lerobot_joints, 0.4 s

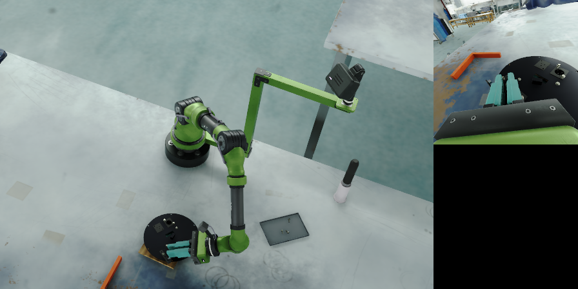R joints -50 60 -14 80 -80 96 -71, 444 142 810, 31 -88 -37, -94 -34 0, 12. Camera 1297 494 2383, -64 -19 -75, -37 92 9
{"j1.pos": -50.4, "j2.pos": 60.5, "j3.pos": -13.6, "j4.pos": 80.3, "j5.pos": -79.5, "j6.pos": 96.4, "j7.pos": -70.7, "grip.pos": 13}

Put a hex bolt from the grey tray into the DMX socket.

{"j1.pos": -50.6, "j2.pos": 59.5, "j3.pos": -13.9, "j4.pos": 80.7, "j5.pos": -79.6, "j6.pos": 96.7, "j7.pos": -71.4, "grip.pos": 13}
